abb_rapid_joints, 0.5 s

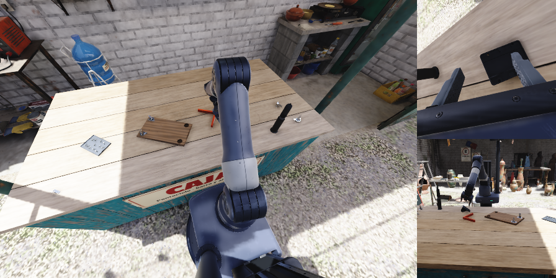R joints 8 55 70 -24 88 9, 471 -153 859, -56 -33 -76, 3 91 -42, 77. Torso joints 455. Base. Camera 10 131 1469, 54 -18 -82, -31 -95 0
MoveAbsJ [8.4,54.5,70.2,-24.1,88.4,8.8], vmax, fine, tool0;
g_MoveTo 76.7;
Set_torso [455.0];
Set_base [0.0,0.0,0.0];

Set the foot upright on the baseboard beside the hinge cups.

MoveAbsJ [2.4,55.3,74.1,-34.2,87.5,-1.5], vmax, fine, tool0;
Set_base [0.1,0.0,0.0];
